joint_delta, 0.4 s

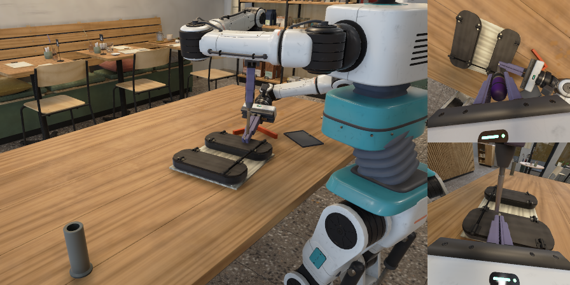R joints 54 -4 -56 30 107 -84 75, 445 122 59, -45 78 -44, 87 50 0, 2. L joints 89 35 -82 106 91 -98 -55, 431 127 221, 1 1 -100, 80 -60 0, 32. Torso joints 377. Base. Camera -483 880 565, 76 -51 -40, -55 -83 0

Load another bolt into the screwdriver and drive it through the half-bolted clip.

R499499497497494505500498 L501500500498501499498468 B500500500
